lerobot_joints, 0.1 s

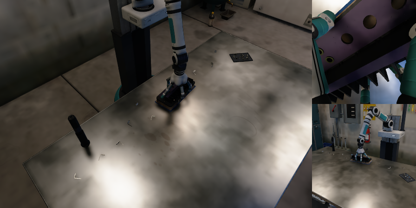R joints 20 53 102 2 23 -27, 548 -171 41, 2 1 -100, 99 10 3, 112, tips 0 -76 146, 111 -35 131, 31 49 147, -31 49 147, -112 -36 130. Torso joints 755. Base. Camera 1098 -891 973, -47 45 -76, 70 71 -1
{"j1.pos": 19.8, "j2.pos": 52.8, "j3.pos": 102.4, "j4.pos": 2.1, "j5.pos": 23.3, "j6.pos": -27.4, "grip.pos": 71, "thumb_x.pos": 0.0, "thumb_y.pos": -75.6, "thumb_z.pos": 145.7, "index_x.pos": 110.6, "index_y.pos": -35.0, "index_z.pos": 131.4, "middle_x.pos": 30.5, "middle_y.pos": 49.0, "middle_z.pos": 146.8, "ring_x.pos": -31.1, "ring_y.pos": 49.3, "ring_z.pos": 146.9, "little_x.pos": -112.0, "little_y.pos": -36.1, "little_z.pos": 130.0, "t1.pos": 754.8, "forward.pos": 0.0, "left.pos": 0.0, "turn_left.pos": 0.0}

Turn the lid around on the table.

{"j1.pos": 19.7, "j2.pos": 51.8, "j3.pos": 102.7, "j4.pos": 1.8, "j5.pos": 24.2, "j6.pos": -26.9, "grip.pos": 61, "thumb_x.pos": 0.0, "thumb_y.pos": -37.1, "thumb_z.pos": 142.7, "index_x.pos": 100.7, "index_y.pos": -33.1, "index_z.pos": 139.3, "middle_x.pos": 29.5, "middle_y.pos": 21.4, "middle_z.pos": 141.8, "ring_x.pos": -29.1, "ring_y.pos": 21.2, "ring_z.pos": 141.8, "little_x.pos": -105.0, "little_y.pos": -34.5, "little_z.pos": 136.2, "t1.pos": 755.1, "forward.pos": -0.1, "left.pos": 0.0, "turn_left.pos": 0.0}
